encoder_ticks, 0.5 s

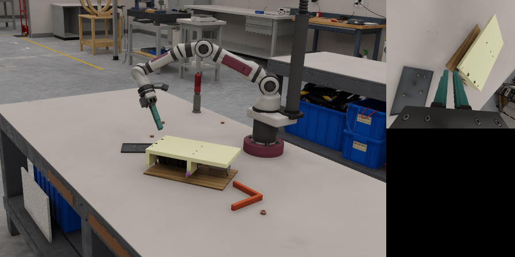R joints 39 58 61 -9 106 -63, 397 -194 116, -6 58 -81, 30 79 54, 11. Camera 1306 1280 699, -56 -77 -32, -81 58 4
2495,2707,2744,1943,3254,1330,11

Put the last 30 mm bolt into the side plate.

2476,2710,2723,1892,3133,1219,11
